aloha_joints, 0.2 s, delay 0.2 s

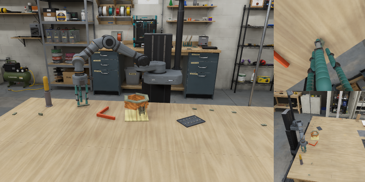R joints 50 14 52 76 -16 61 -80, 365 -524 34, 0 0 -100, 1 -100 0, 49. Torso joints 681. Base. Camera 1677 -6 595, -94 -9 -33, -10 100 0
[0.866, 0.239, 0.913, 1.326, -0.285, 1.060, -1.402, 0.39, 0.681, 0.000, 0.000, 0.000]

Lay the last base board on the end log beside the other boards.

[0.854, 0.255, 0.922, 1.383, -0.260, 0.981, -1.399, 0.39, 0.681, 0.000, 0.000, 0.000]
